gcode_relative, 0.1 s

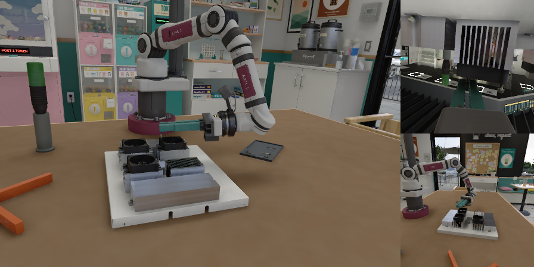R 325 -64 104, -35 -93 -9, 94 -35 0, 6. Camera 949 -277 298, -85 43 -30, 43 90 5

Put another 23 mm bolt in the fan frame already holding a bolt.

G91 G1 X0.3 Y-0.4 Z-0.8 A0.0 B0.0 C0.0 S0.0
